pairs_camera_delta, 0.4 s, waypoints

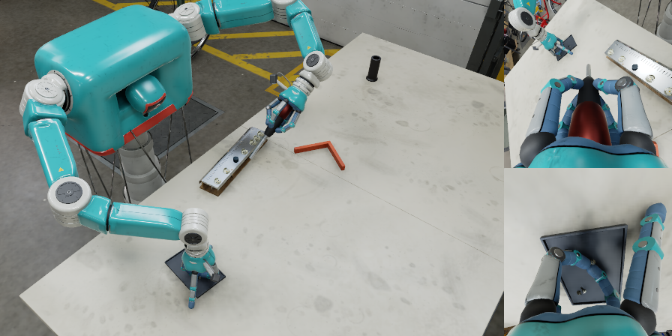R -136 293 1261, 0 72 70, -98 -13 14, 0, tips 0 -5 108, 91 0 113, 0 7 108, -92 0 112. L 64 -122 1366, -59 80 7, -73 -57 38, 22, tips 0 19 121, 18 0 122, 0 -17 121, -18 0 121. Base. Camera 1091, 0 -71 -70

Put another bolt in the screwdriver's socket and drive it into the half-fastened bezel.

R: position x=-4 y=+5 z=+0 rotation rx=+0.5 ry=-0.3 rz=+0.7 thumb thumb_x=+0 thumb_y=+6 thumb_z=-4 index index_x=-6 index_y=+0 index_z=+5 middle middle_x=+0 middle_y=-10 middle_z=-6 ring ring_x=+4 ring_y=+0 ring_z=+3 | L: position x=+1 y=+1 z=-1 rotation rx=+0.2 ry=+0.0 rz=+0.0 grip=-15 thumb thumb_x=+1 thumb_y=-21 thumb_z=-13 index index_x=-32 index_y=-1 index_z=-23 middle middle_x=+5 middle_y=+29 middle_z=-20 ring ring_x=+31 ring_y=-1 ring_z=-23 | base forward=+0 left=+0 turn_left=+0.0
